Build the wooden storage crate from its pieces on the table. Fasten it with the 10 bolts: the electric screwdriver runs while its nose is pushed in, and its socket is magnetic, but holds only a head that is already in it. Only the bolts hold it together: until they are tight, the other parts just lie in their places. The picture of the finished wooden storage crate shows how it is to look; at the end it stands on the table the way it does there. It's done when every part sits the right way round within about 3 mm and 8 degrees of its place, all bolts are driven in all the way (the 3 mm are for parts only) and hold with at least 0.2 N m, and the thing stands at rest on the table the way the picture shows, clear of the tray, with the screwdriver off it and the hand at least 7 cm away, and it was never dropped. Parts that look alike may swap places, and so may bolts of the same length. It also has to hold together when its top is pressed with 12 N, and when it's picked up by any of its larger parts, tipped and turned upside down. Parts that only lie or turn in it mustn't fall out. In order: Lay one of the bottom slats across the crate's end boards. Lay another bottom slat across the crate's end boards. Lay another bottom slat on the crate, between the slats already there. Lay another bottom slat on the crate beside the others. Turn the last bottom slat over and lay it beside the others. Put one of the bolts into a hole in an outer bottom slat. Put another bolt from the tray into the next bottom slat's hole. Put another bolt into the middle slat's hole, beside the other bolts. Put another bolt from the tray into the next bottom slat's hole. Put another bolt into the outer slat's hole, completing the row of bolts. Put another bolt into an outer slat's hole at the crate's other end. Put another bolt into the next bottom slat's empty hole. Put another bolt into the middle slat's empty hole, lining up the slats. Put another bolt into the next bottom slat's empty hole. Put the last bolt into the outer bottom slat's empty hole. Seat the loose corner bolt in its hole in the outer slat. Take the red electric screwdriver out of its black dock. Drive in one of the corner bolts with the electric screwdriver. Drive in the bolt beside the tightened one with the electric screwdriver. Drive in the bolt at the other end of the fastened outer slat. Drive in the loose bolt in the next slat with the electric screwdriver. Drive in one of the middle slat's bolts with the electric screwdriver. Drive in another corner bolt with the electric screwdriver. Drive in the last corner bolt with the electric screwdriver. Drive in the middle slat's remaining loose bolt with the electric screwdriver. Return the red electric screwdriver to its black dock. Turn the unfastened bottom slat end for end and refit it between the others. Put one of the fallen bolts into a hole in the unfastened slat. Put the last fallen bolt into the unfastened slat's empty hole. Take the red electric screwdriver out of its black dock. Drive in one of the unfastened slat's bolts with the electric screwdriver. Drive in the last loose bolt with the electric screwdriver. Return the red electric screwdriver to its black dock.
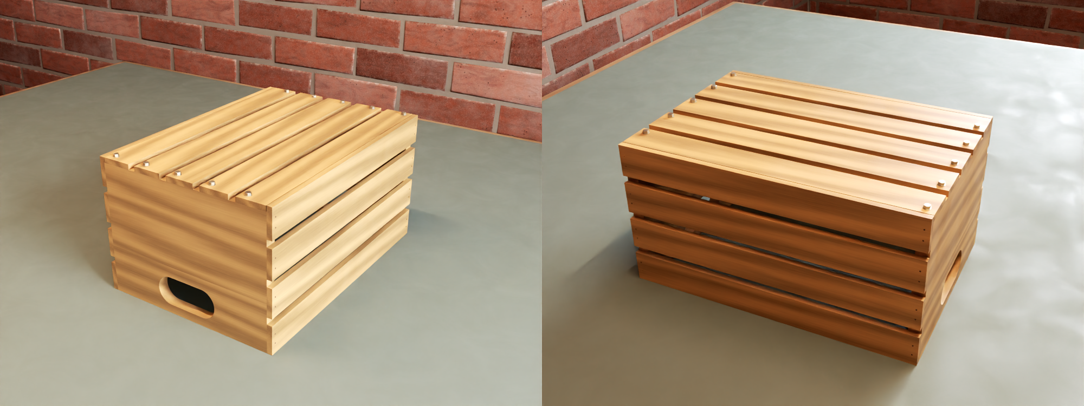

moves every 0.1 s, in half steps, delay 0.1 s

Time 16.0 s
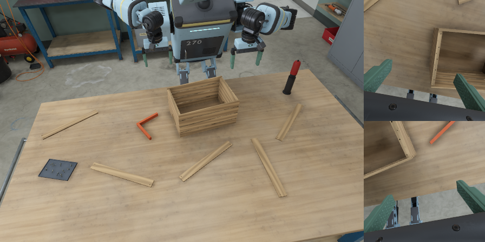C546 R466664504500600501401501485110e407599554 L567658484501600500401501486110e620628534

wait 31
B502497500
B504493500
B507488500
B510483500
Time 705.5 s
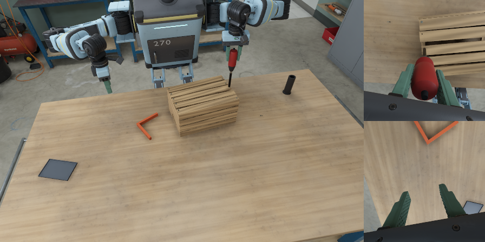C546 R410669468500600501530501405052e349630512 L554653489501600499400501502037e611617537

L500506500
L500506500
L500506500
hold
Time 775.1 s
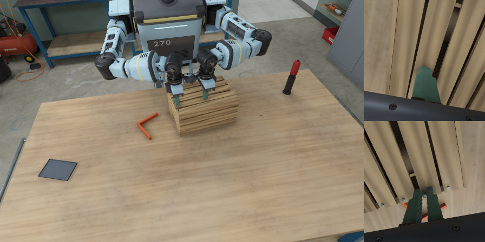C546 R487691462499600501521501402010e413647478 L521693469500600498471502596000e588644510

R499506494502538500500
R497506494500538500500
R499508494500534500500
R499508494502530500500
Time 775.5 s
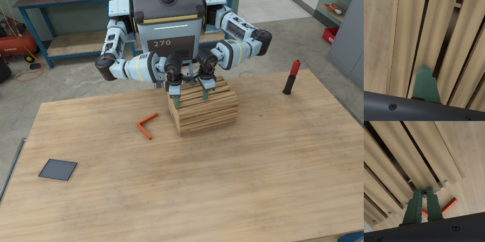C546 R488691462500600502497502400010e413648479 L521693469500600498471502596000e588644510

R499508494502520502500
hold
R498510496
R498510496502500500490
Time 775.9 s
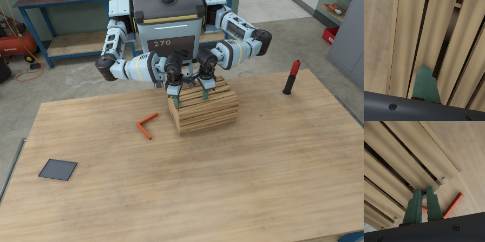C546 R488691462500600502479502402010e413649479 L521693469500600498471502596000e588644510

hold
hold
hold
hold
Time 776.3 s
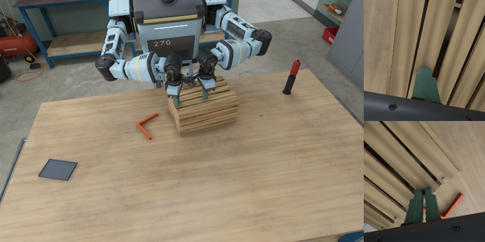C546 R488691462501600502479502402006e413649479 L521693469500600498471502596000e588644510

hold
hold
hold
hold
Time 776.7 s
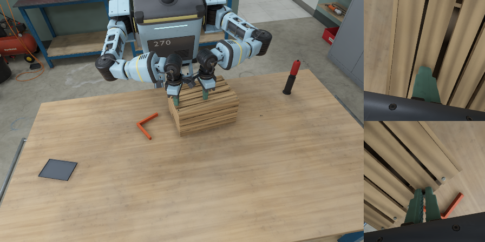C546 R488691462501600502479502402006e413649479 L521693469500600498471502596000e588644510

hold
hold
R500510496500492502500
R500510496500478502500
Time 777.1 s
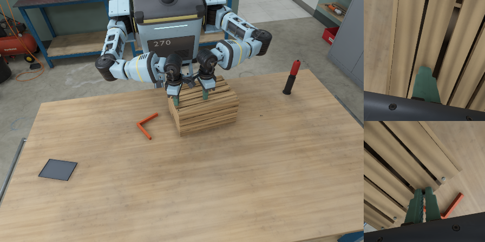C546 R488691462501600502479502402006e413649479 L521693469500600498471502596000e588644510

R500510498502468502500e498494498
R500510496502464500500
R500510496502464500500
R500510496502464500500
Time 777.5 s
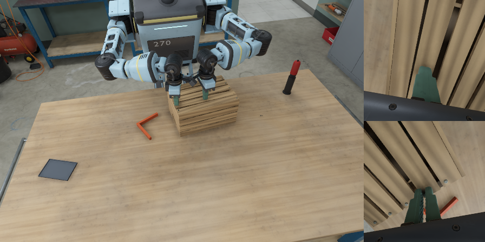C546 R487691462500600502495502400006e413648478 L521693469500600498471502596000e588644509

R500510498500464500500
R500510498500464500500
R502508498502464502500
R502508498502464502500
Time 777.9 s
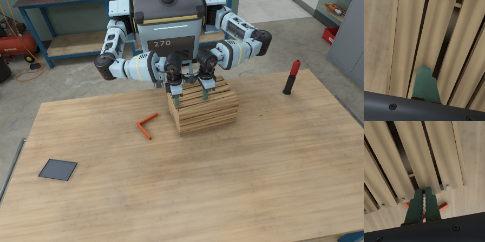C546 R487691462499600502524502403006e412647478 L521693469500600498471502596000e588644509

R502510498502464500500
R502510498502462500500
R502510498502462500500
R502510498502464500500
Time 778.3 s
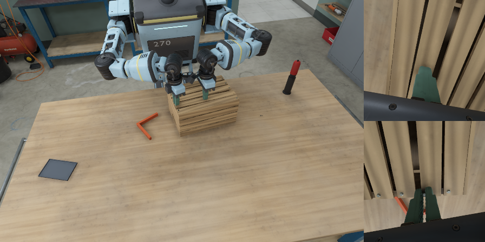C546 R487691463498600502548502413006e413647478 L521693469500600498471502596000e588644509

R502510498502464500500e498494500
R502510498502464500500
R502510498502472500500
R502510498502484500500
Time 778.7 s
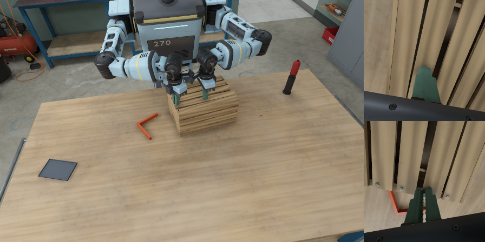C546 R486691463498600501569502428006e412646478 L521693469500600498471502596000e588644510

hold
hold
hold
hold
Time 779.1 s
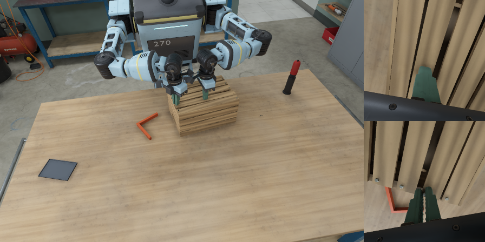C546 R486691463498600501574502432006e412646478 L521693469500600498471502596000e588644510

hold
hold
hold
hold
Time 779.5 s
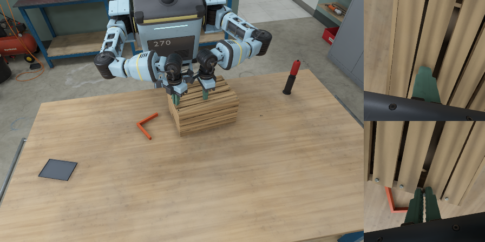C546 R486691463498600501574502433006e412646478 L521693469500600498471502596000e588644510

hold
hold
hold
hold
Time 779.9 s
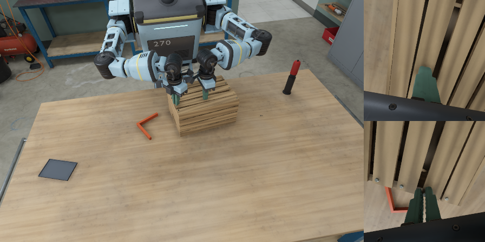C546 R486691463498600501574502433006e412646478 L521693469500600498471502596000e588644510

hold
hold
hold
hold
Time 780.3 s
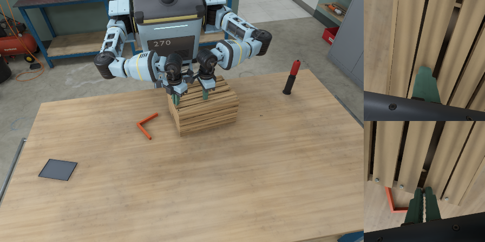C546 R486691463498600501574502433006e412646478 L521693469500600498471502596000e588644510

hold
hold
hold
hold
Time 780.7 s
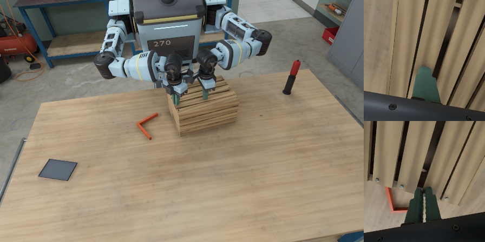C546 R486691463498600501574502433006e412646478 L521693469500600498471502596000e588644510

hold
hold
hold
hold
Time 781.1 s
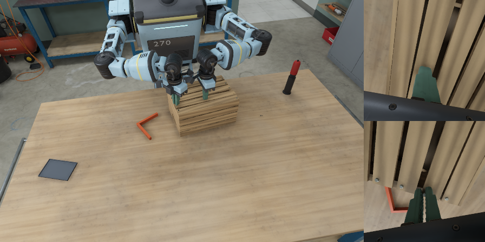C546 R486691463498600501574502433006e412646478 L521693469500600498471502596000e588644510

hold
hold
hold
hold
